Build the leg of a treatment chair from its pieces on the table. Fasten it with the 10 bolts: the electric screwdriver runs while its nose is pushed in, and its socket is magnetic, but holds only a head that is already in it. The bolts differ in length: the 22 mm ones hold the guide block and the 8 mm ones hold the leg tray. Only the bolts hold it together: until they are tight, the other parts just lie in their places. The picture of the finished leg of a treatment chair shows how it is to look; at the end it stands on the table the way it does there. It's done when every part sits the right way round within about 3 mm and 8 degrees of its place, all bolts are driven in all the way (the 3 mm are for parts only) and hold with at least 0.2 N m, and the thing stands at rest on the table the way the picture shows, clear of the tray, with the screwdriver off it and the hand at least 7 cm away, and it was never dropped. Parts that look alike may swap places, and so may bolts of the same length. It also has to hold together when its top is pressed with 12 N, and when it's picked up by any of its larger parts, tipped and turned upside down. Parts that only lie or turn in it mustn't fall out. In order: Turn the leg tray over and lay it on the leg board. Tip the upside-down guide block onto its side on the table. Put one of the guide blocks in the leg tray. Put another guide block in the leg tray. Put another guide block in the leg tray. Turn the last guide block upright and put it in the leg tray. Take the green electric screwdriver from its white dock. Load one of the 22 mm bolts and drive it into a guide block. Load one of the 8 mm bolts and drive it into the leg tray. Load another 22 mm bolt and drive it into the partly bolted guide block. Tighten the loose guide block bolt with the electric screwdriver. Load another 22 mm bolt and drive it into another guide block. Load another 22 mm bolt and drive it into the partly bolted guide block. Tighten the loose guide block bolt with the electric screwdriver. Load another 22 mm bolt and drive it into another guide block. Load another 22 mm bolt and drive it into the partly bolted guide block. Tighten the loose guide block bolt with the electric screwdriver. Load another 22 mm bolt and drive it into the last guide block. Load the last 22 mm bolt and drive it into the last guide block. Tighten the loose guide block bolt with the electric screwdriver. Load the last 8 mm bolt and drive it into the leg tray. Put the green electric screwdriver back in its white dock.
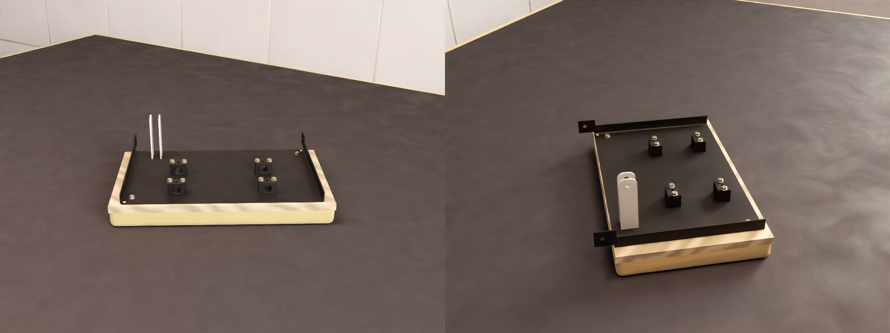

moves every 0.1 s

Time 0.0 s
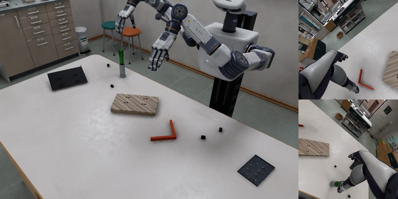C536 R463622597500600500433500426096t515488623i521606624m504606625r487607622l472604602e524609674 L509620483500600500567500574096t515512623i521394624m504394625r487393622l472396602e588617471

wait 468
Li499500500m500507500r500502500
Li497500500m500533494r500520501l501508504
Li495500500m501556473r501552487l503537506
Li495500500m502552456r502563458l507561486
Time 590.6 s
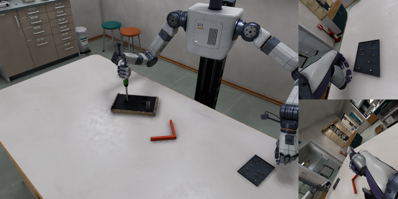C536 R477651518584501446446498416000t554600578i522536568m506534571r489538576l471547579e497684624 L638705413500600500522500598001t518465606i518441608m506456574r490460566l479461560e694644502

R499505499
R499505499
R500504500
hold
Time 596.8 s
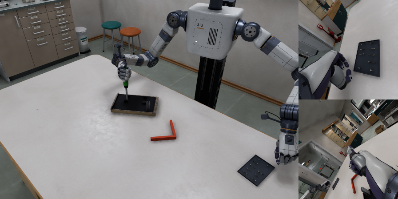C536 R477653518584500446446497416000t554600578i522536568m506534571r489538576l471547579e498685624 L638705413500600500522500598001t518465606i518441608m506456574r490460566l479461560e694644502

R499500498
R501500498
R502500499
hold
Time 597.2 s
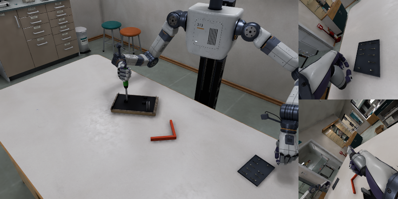C536 R477653517584501446446497416000t554600578i522536568m506534571r489538576l471547579e498685623 L638705413500600500522500598001t518465606i518441608m506456574r490460566l479461560e694644502

R501500501
hold
R500499501
hold
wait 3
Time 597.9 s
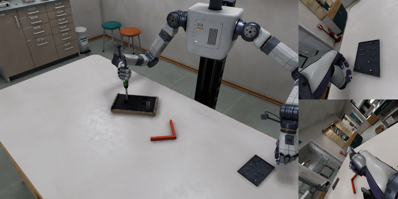C536 R477653518584500446446497416000t554600578i522536568m506534571r489538576l471547579e498685624 L638705413500600500522500598001t518465606i518441608m506456574r490460566l479461560e694644502

hold
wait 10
R500500500
R500501500500500500500
R500502500
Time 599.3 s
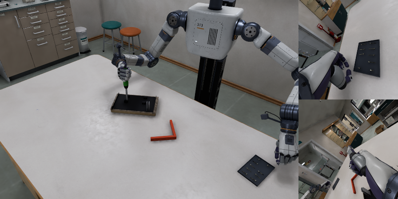C536 R477653518584500446446497416000t554600578i522536568m506534571r489538576l471547579e498685624 L638705413500600500522500598001t518465606i518441608m506456574r490460566l479461560e694644502

R500503500499500499500
R500505500
R500506500
R500506500
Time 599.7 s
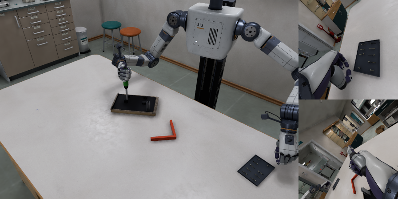C536 R477654518584500446446496416000t554600578i522536568m506534571r489538576l471547579e499685623 L638705413500600500522500598001t518465606i518441608m506456574r490460566l479461560e694644502

R500507500
R500507500
R499507499
hold
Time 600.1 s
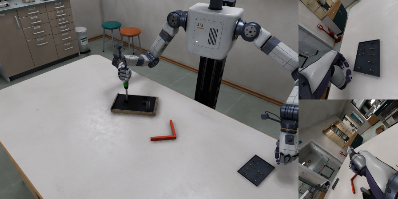C536 R477654518584500446446496416000t554600578i522536568m506534571r489538576l471547579e499685624 L639705413499600500522500598001t518465606i518441608m506456574r490460566l479461560e694644502

hold
R500505499
hold
hold
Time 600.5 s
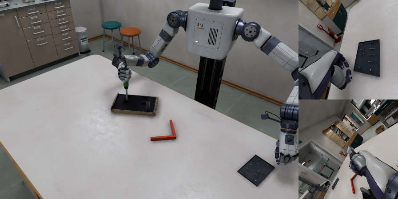C536 R477655518584500446446496416000t554600578i522536568m506534571r489538576l471547579e499685623 L639705413500600500522500598001t518465606i518441608m506456574r490460566l479461560e694644502

R499504500
hold
R498505500
hold
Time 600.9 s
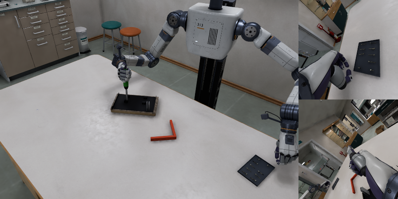C536 R477655518584500446446496416000t554600578i522536568m506534571r489538576l471547579e499685624 L639705413500600500522500598001t518465606i518441608m506456574r490460566l479461560e694644502

hold
R500504499
hold
hold
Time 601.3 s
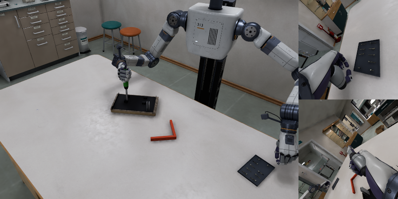C536 R477655518584500446446496416000t554600578i522536568m506534571r489538576l471547579e499685623 L639705413500600500522500598001t518465606i518441608m506456574r490460566l479461560e694644502

hold
hold
hold
hold
